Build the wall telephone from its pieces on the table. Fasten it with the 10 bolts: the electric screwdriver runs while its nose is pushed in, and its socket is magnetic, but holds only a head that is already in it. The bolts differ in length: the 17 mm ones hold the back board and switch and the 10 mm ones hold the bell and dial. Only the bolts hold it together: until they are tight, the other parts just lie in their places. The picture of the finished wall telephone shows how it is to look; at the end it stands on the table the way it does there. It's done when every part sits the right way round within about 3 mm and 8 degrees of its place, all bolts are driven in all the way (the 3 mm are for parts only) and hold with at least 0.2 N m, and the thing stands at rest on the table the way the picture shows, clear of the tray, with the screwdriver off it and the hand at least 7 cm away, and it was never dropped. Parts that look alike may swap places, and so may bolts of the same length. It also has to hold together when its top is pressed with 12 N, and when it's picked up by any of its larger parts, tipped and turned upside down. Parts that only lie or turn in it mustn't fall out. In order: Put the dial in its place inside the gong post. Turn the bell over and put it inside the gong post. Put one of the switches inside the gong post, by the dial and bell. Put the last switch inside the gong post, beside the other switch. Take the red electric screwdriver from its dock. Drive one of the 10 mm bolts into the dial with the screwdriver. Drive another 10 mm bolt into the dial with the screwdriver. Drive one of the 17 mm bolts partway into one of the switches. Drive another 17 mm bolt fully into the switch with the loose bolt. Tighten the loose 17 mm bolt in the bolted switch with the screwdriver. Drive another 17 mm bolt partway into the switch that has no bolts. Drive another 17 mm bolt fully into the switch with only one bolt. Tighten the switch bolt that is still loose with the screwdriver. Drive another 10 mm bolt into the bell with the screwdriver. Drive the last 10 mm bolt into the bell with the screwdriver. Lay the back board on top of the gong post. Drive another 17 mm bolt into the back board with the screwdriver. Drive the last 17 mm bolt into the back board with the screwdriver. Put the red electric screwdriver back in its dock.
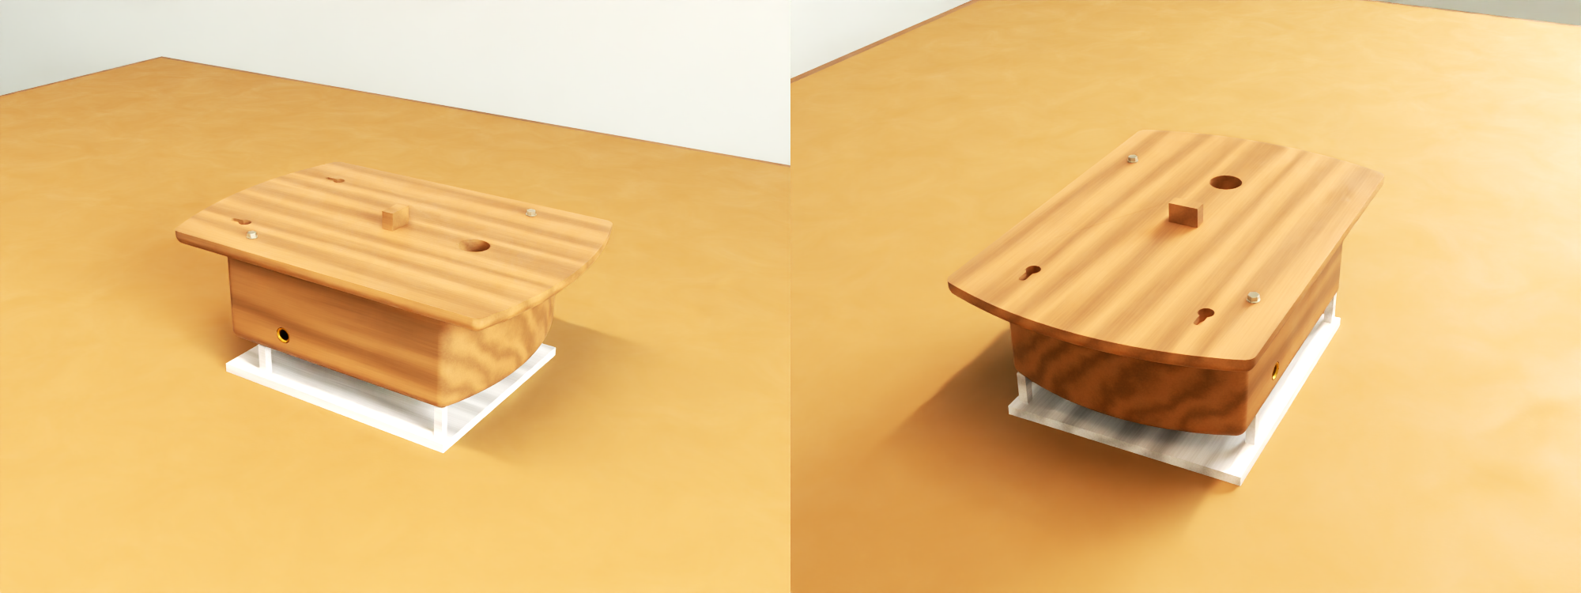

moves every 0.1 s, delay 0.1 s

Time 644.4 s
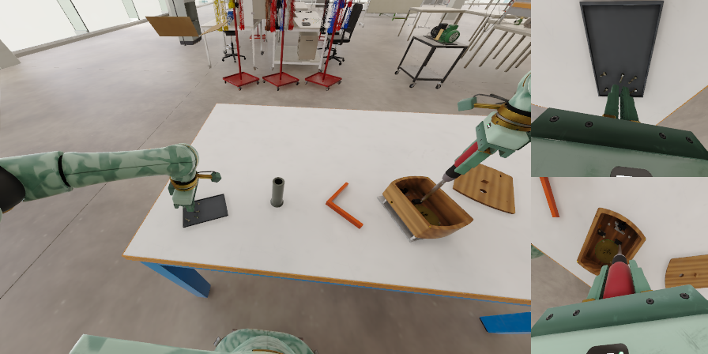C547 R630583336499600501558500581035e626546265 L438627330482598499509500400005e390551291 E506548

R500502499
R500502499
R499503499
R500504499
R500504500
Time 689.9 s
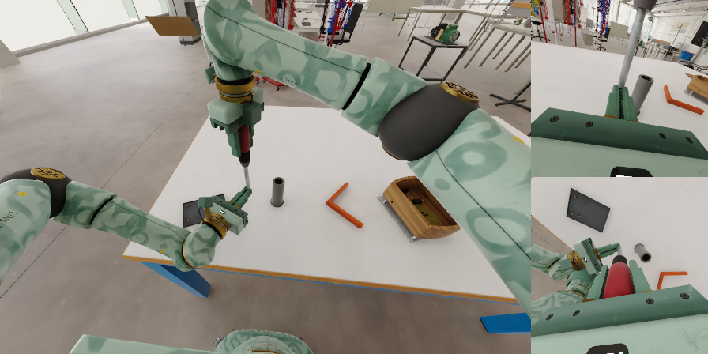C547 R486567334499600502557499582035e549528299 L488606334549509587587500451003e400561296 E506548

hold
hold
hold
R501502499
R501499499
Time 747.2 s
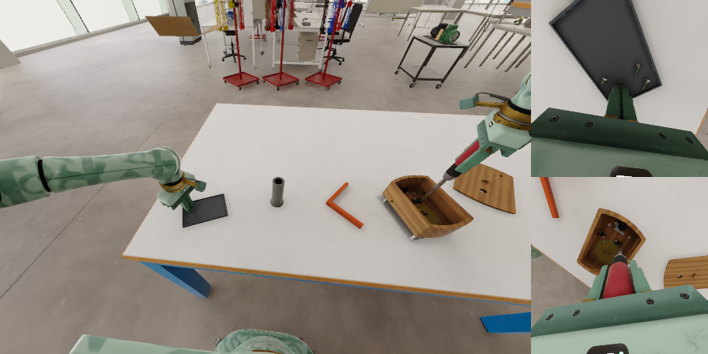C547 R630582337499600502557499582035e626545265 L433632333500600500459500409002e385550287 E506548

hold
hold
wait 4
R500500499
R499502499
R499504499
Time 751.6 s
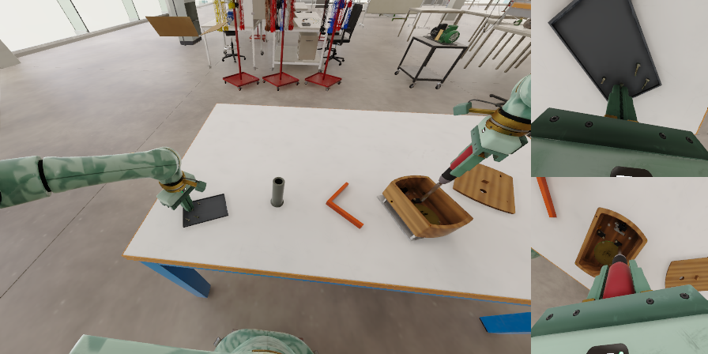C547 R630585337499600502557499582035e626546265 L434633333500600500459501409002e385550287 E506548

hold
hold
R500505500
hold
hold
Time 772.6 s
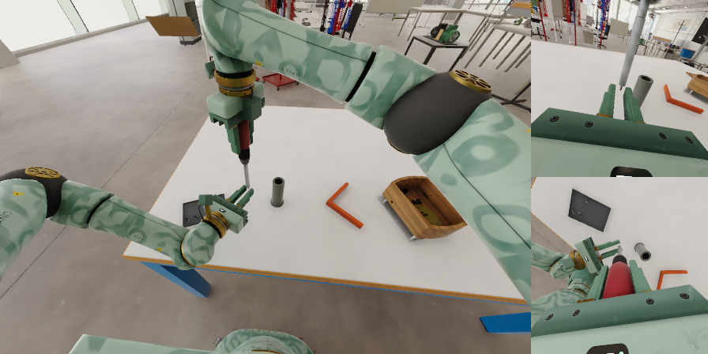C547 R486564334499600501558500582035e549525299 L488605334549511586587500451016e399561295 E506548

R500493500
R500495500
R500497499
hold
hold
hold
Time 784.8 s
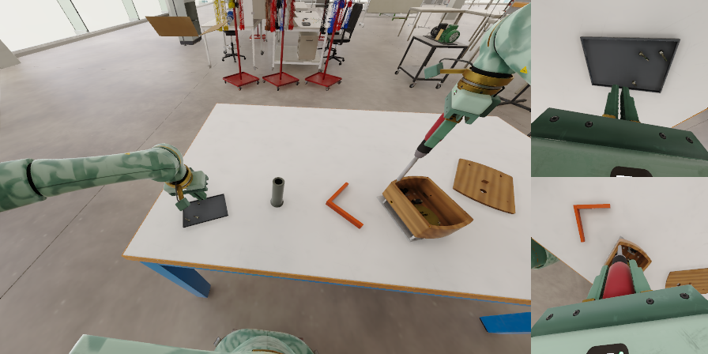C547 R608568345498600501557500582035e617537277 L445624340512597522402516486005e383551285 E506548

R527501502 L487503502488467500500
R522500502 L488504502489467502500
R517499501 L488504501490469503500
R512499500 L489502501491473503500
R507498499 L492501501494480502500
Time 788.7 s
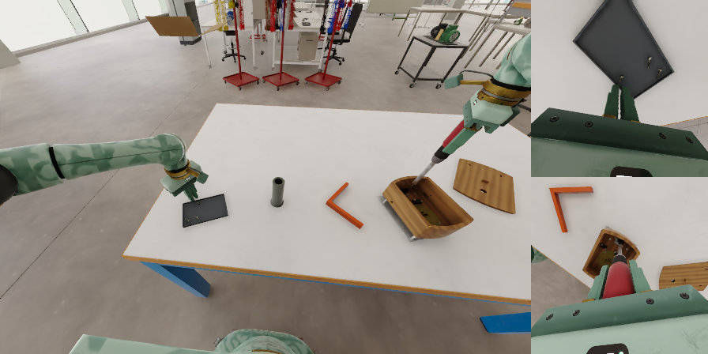C547 R622577346499600501558499582035e618543275 L436627341500600500441500419005e389548291 E506548

R499518499
R499512499
R500506499
R500503499
hold
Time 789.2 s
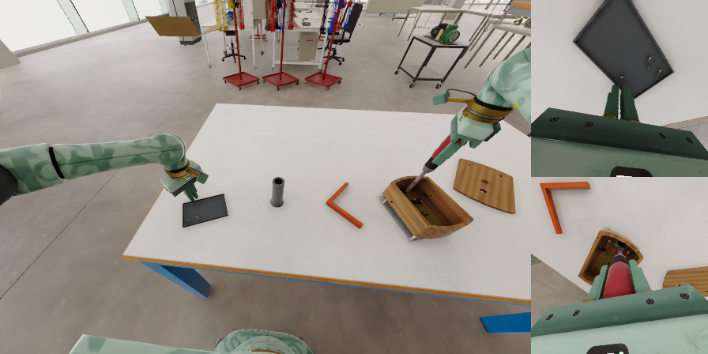C547 R622584346499600501558500582035e619546275 L436627341500600500441500419005e389548291 E506548

hold
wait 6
R500499499
R500500499
R500500500
R500500500
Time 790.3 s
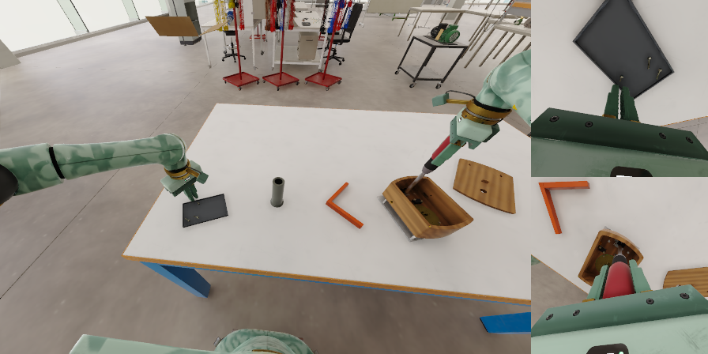C547 R622584346499600501558500582035e619547274 L436627341500600500441500419005e389548291 E506548

hold
R499500499
R499501499
hold
R500501499500500501500
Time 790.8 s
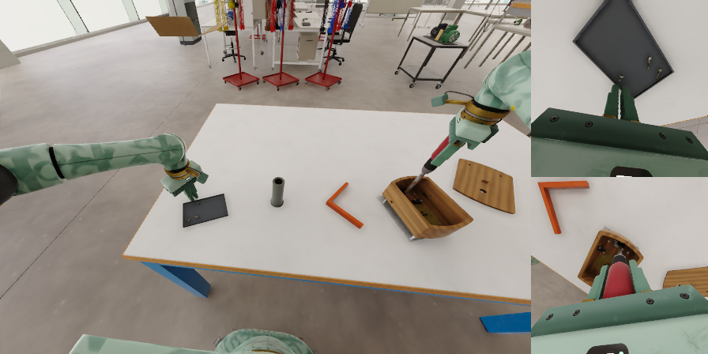C547 R622585346499600502558499582035e619547275 L436627341500600500441500419005e389548291 E506548

hold
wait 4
R500499500
R500497500
R499496499
R499496499
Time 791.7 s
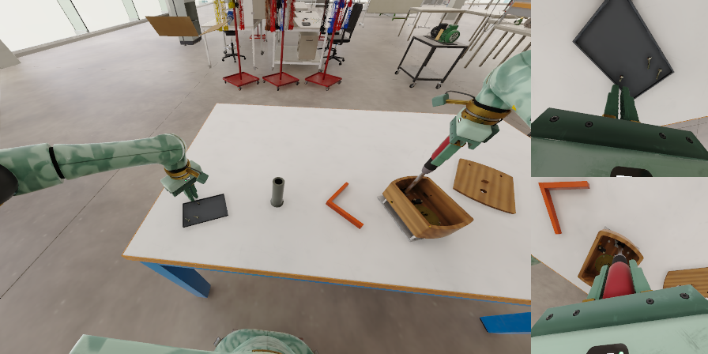C547 R622584346498600501558500582035e619547274 L436627340500600500441500419005e389548291 E506548

hold
R500499499
R500500499
R500500499
R500500499
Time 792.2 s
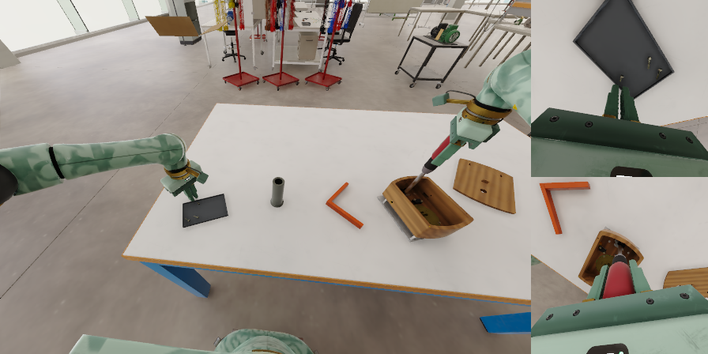C547 R622584346498600501558500582035e619547274 L436627341500600500441500419005e389548291 E506548

R499500499
hold
R500499499
hold
hold
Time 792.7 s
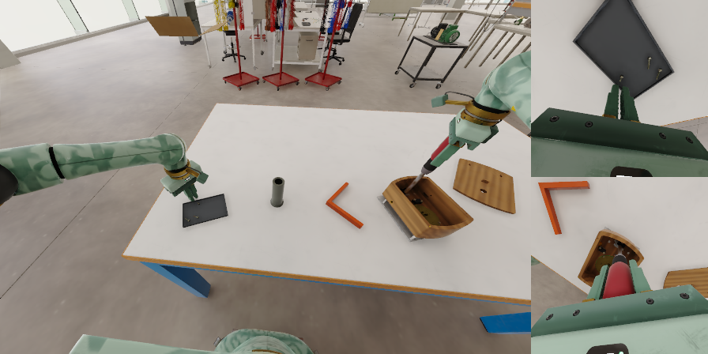C547 R622585346498600502558500582035e619547274 L436627341500600500441500419005e389548291 E506548

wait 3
R499500499
R499503499
R500504499
R500504499
R500505500
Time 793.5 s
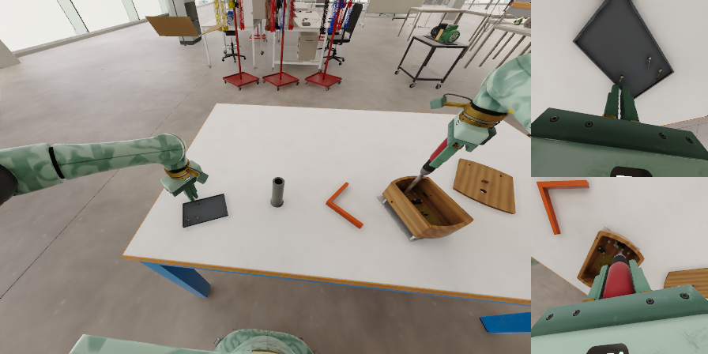C547 R622586346499600502557499582035e619548274 L436627341500600500441500419005e389548291 E506548

hold
hold
hold
hold
R499504499
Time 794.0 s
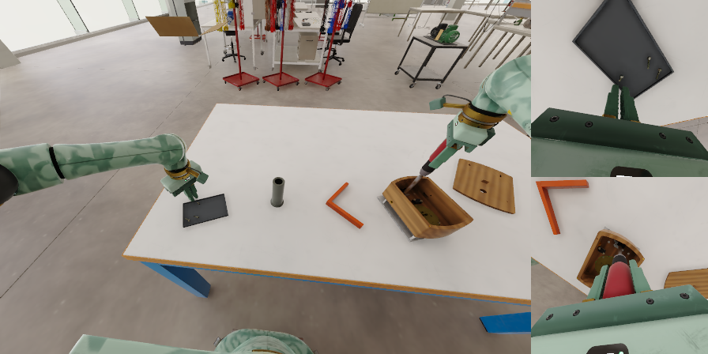C547 R622587346499600502558499582035e619548274 L436627341500600500441500419005e389549292 E506548

hold
R500504500
R500504500
hold
hold
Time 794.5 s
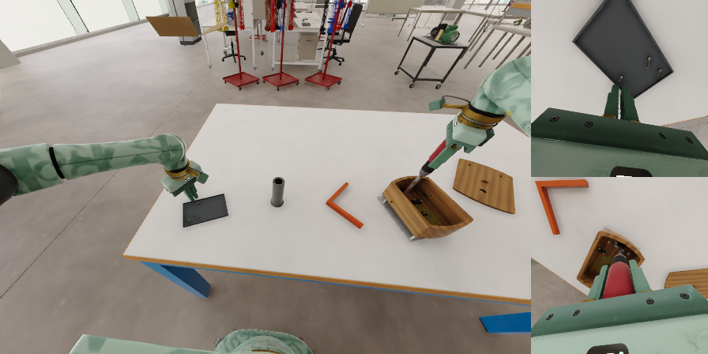C547 R622587346499600502558499582035e619548274 L437627341500600500441500419005e389548292 E506548

R500504499
hold
R500504500
R500505500
hold
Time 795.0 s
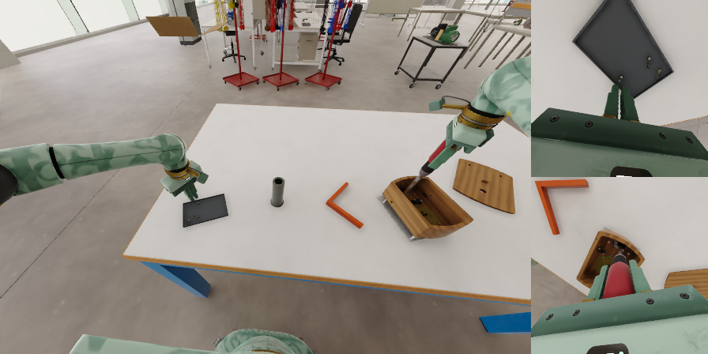C547 R622587346499600502558499582035e619548274 L437627341500600500441500419005e389548292 E506548

hold
hold
hold
hold
hold
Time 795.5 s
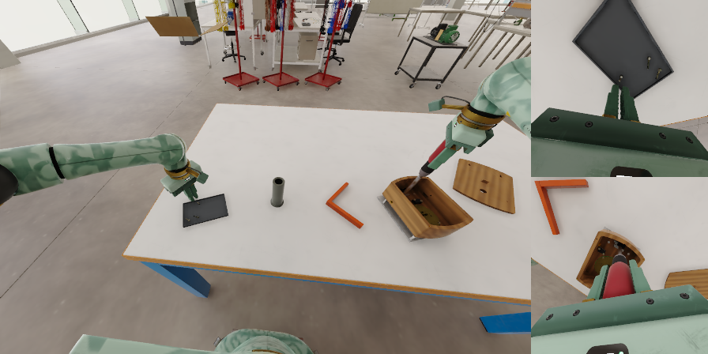C547 R622588346499600502558499582035e619549274 L436627341500600500441500419005e389548292 E506548

hold
R499505499
hold
R500504500
R500504500
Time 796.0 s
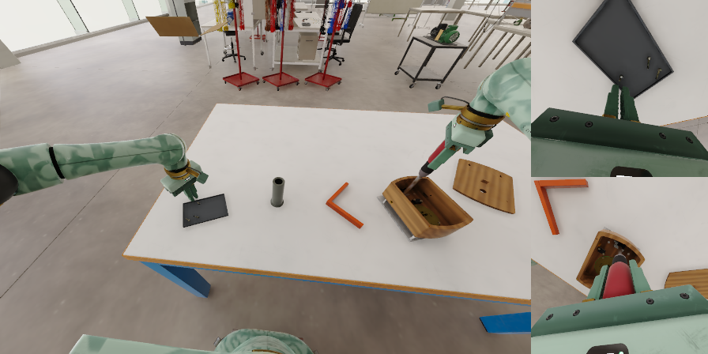C547 R622588346499600502558499582035e619549274 L437627341500600500441500419005e389548292 E506548

R500505500
hold
hold
hold
hold
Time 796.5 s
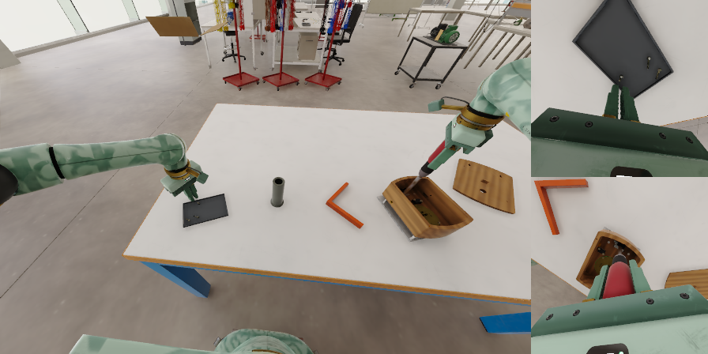C547 R622588346499600502558499582035e619549274 L437627341500600500441500419005e389548292 E506548

hold
hold
hold
R499505499
hold
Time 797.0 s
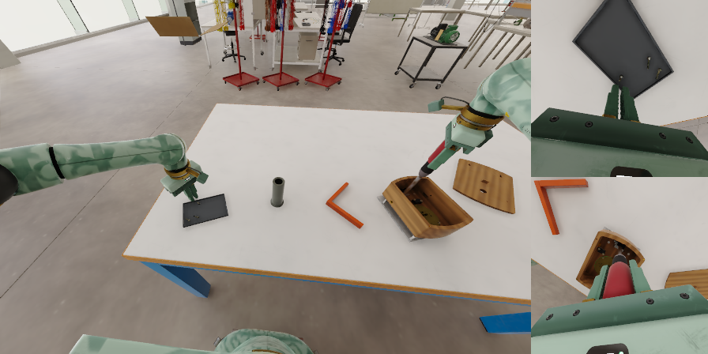C547 R622588346499600502558499582035e619549274 L437627341500600500441500419005e389548292 E506548

hold
hold
hold
hold
R500505500
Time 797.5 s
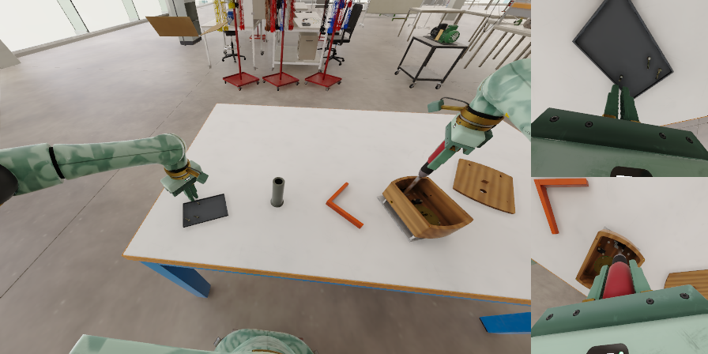C547 R622588346499600502557499582035e619549274 L436627341500600500441500419005e389548292 E506548

hold
hold
hold
hold
hold
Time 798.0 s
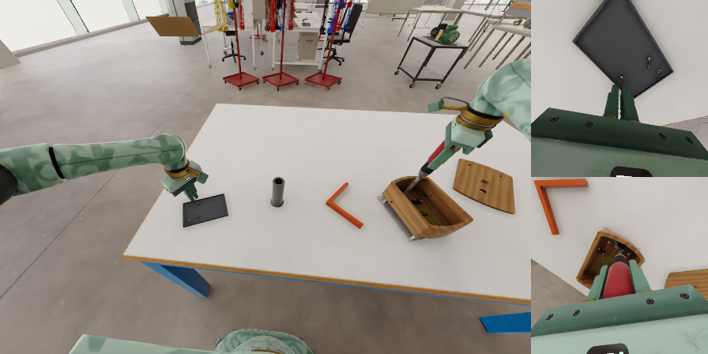C547 R622588346499600502558499582035e619549274 L437627341500600500441500419005e389548292 E506548

hold
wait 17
L500500500500500500505
L502501499500501500500
L503502498500503500500
L504502498500504500500
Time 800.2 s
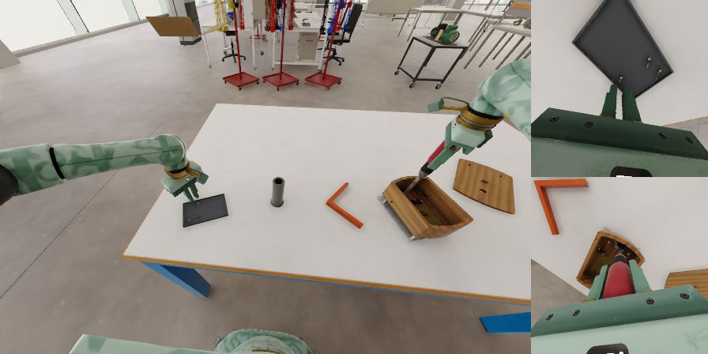C547 R622588346499600502558499582035e619549274 L437627340500600500439500421010e390549292 E506548

L504502497500503500500
L504502497500503500500
L504502498500503500500
L504502498500503500500
L504503498500503500500
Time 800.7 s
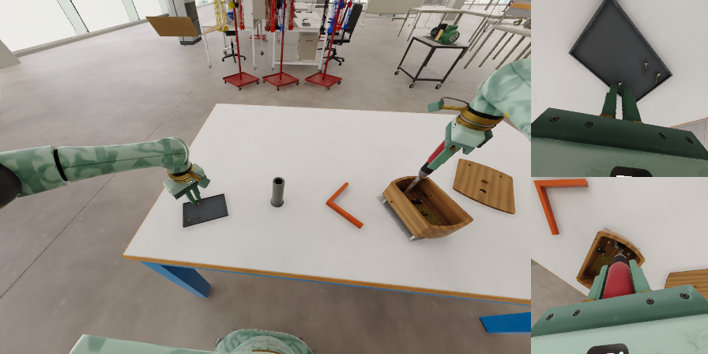C547 R622588346499600502558499582035e619549274 L439629339500600500434500425010e390550292 E506548

L504503498500503500500
L504502498500503500500
L503502498500503500500
L502503498500502500500
L501504498
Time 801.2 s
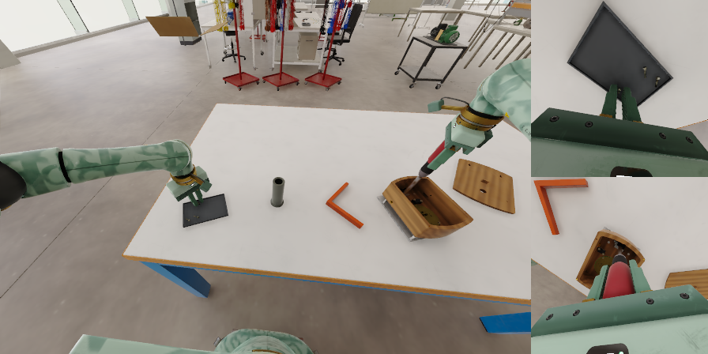C547 R622588346499600502558499582035e619549274 L441630338500600501430501428010e391551292 E506548

L501505499
L500504500
L500503500
hold
hold
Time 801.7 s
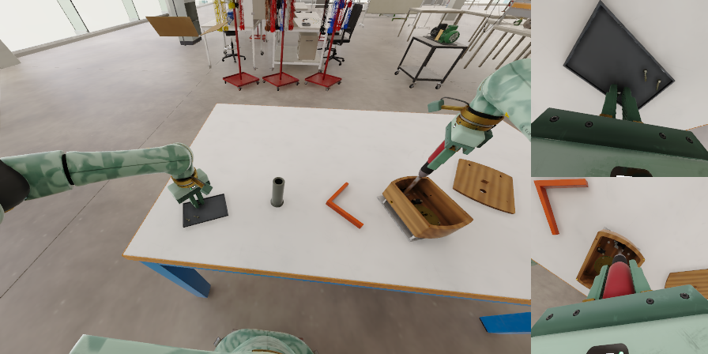C547 R622588346499600502558499582035e619549274 L441632337500600500430500428010e391552292 E506548

L500500501500500500497
hold
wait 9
L501500499
L500500497
L500500494
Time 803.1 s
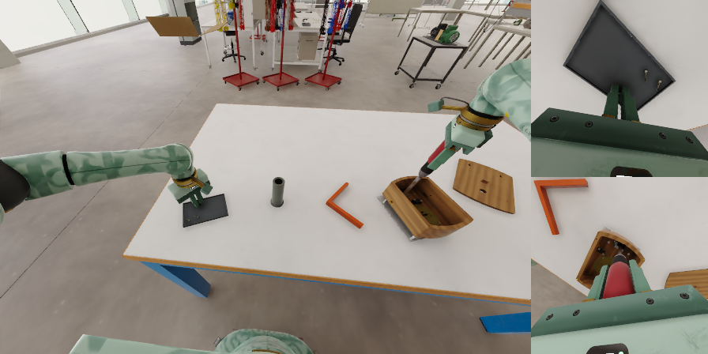C547 R622588346499600502558499582035e619549274 L441632337500600501430501428006e391552292 E506548

L500499492
L499499493
L500500495
L500500497
L500500499
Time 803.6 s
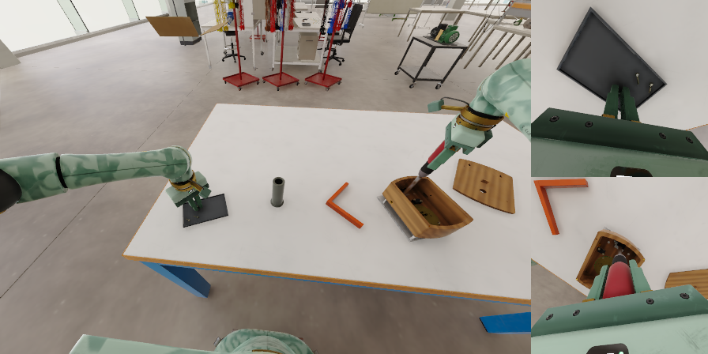C547 R622588346499600502558499582035e619549274 L441632334500600501430501428006e389551291 E506548

L500500500500500500506
hold
hold
hold
hold
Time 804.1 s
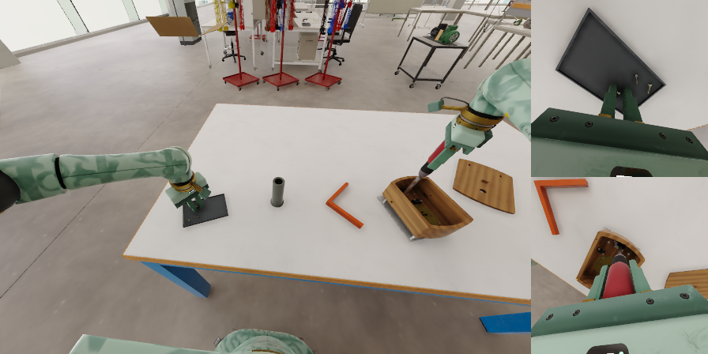C547 R622588346499600502558499582035e619549274 L440632334500600501430501428012e389551291 E506548

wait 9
L500497501500500500497
L498490503
L495485505
L492488508
L492494509
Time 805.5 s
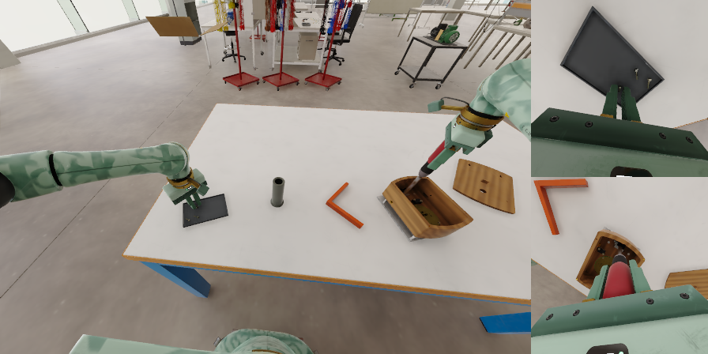C547 R622588346499600502558499582035e619549274 L439629335500600501430501428009e388550290 E506548

L495498506
L498499503
L499499501
hold
hold
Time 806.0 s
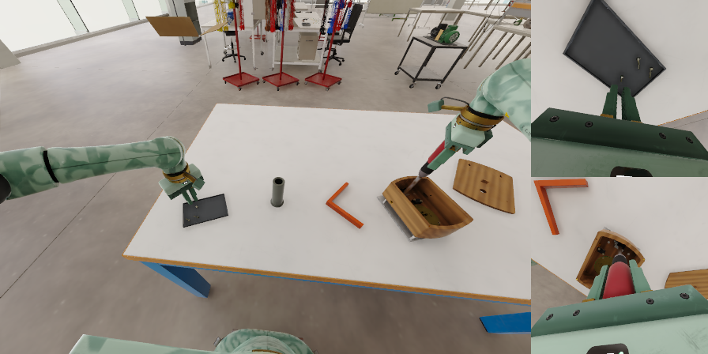C547 R622588346499600502558499582035e619549274 L437627338500600501430501428009e388549290 E506548

hold
hold
hold
hold
hold
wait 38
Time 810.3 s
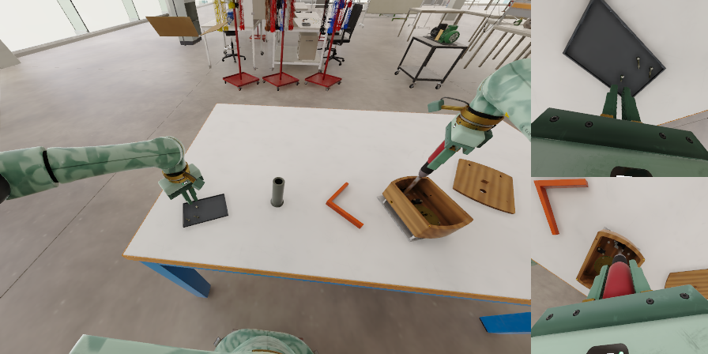C547 R622588346499600502558499582035e619549274 L437627338500600501430501428009e388549290 E506548

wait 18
L501501500
L502503499
L502504498
L502504498
L502505499
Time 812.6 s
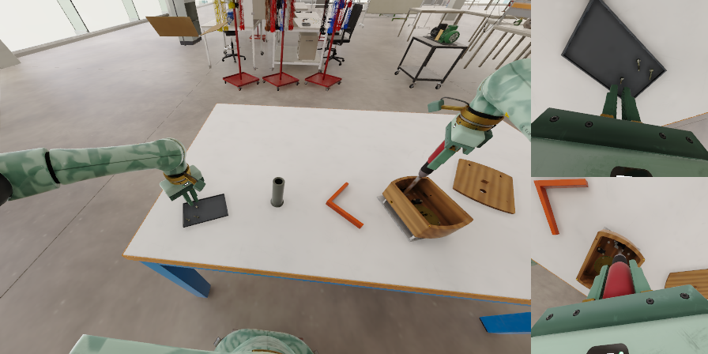C547 R622588346499600502558499582035e619549274 L437628337500600501430501428009e388549290 E506548

L501505499
L501505499
L501505499500501501500
L501504499
L500504500500500500500
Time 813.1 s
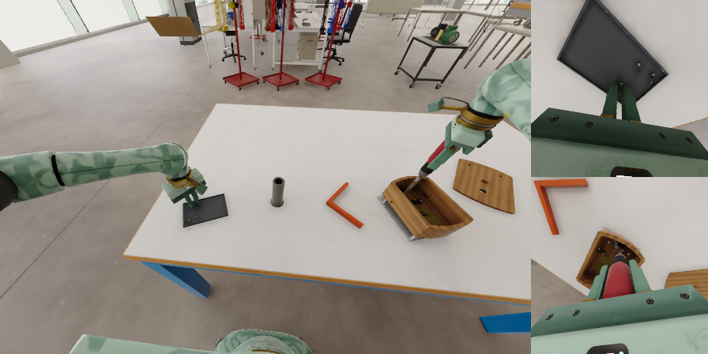C547 R622588346499600502558499582035e619549274 L438631336499600501430500429009e389551290 E506548

L500504500
L500503500
L500502500
hold
L500500500500500500497
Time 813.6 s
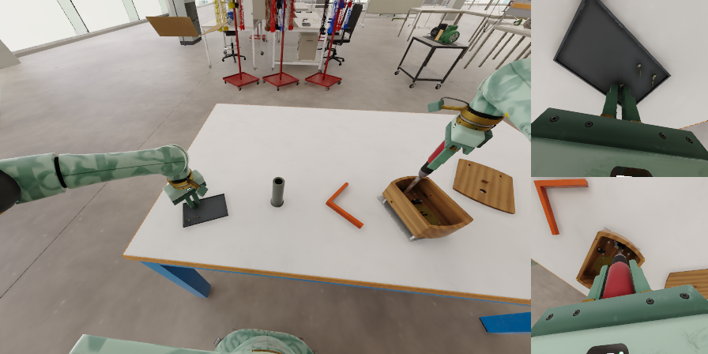C547 R622588346499600502558499582035e619549274 L438633336500600501430500429009e389552290 E506548

hold
L500501500500500500497
hold
hold
L501500500500500500508
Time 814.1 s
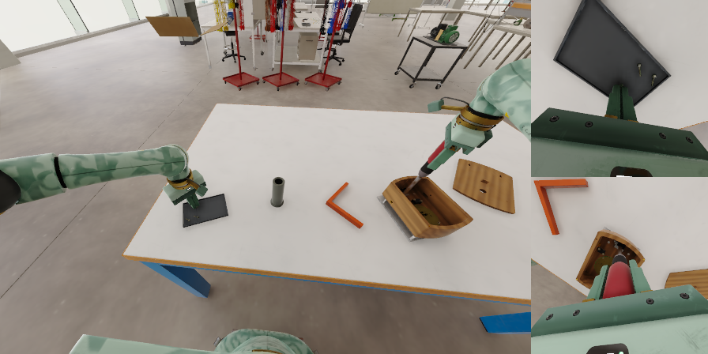C547 R622588346499600502558499582035e619549274 L438633337500600501430501429001e389552290 E506548

hold
hold
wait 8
R500504499
R500502497502500501500
R501501493505500502500
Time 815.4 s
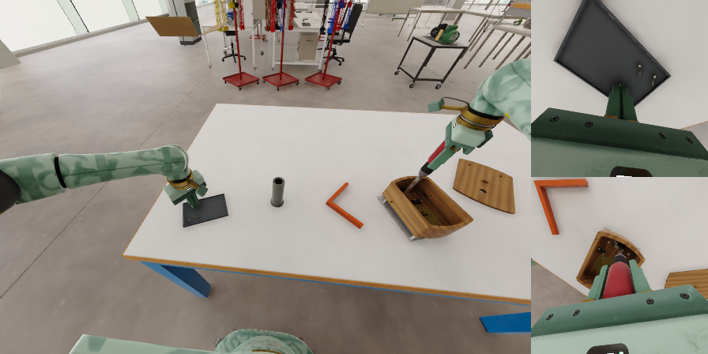C547 R622588346499600503558498582035e620549273 L438633336500600501430500429002e389552290 E506548

R502501489508500502500
R502501486510500503500
R503502484512500503500
R503503483512500503500
R503503485510500503500
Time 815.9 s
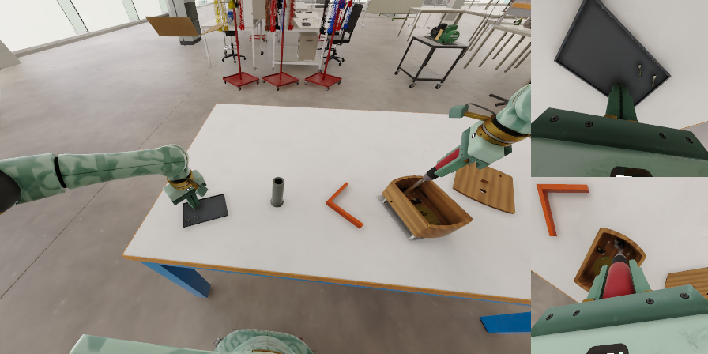C547 R623588338494597525558483580035e631552254 L438633336500600501430501429002e389552290 E506548

R502503487508500502500
R501502490506500501500
R501501493503500501500
R500498496501500501500
R500496497
